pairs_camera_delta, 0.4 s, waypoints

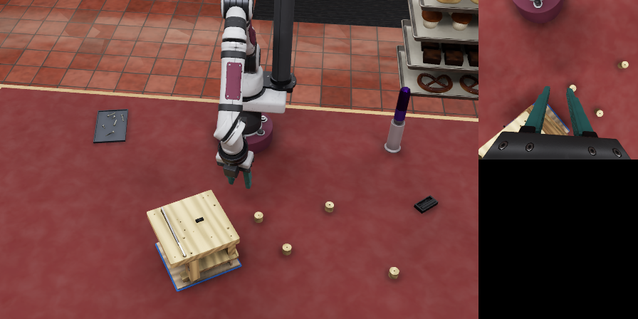R 2 56 1507, 9 49 87, 94 23 -23, 34. Camera 1224, -1 -71 -70

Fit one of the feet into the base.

position x=+47 y=+69 z=+43 rotation rx=+3.0 ry=+3.2 rz=+0.9
